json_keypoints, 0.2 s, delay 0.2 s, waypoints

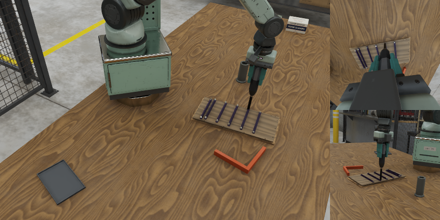R 235 415 162, -1 1 -100, 62 79 0, 30. Camera 1068 -148 809, -74 19 -65, 24 97 1
{"arm": {"points": [236.4, 414.6, 282.1, 219.9, 395.7, 162.1, 250.8, 434.9, 162.0]}}

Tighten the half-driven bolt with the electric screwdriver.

{"arm": {"points": [236.3, 413.6, 276.2, 229.1, 407.0, 156.2, 241.4, 422.8, 156.3]}}
